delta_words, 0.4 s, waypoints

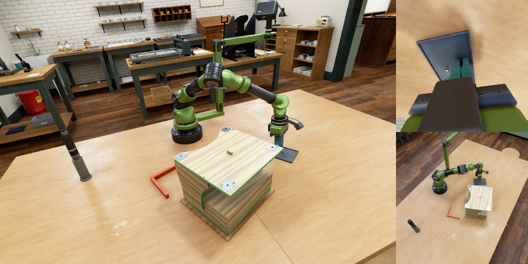R 327 573 797, 7 100 -5, 63 0 78, 6. Camera 1350, -4 50 86, 100 9 0

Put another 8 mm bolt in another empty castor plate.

R left 3 up 8 near 1 cw 1 tipleft 1 close 6
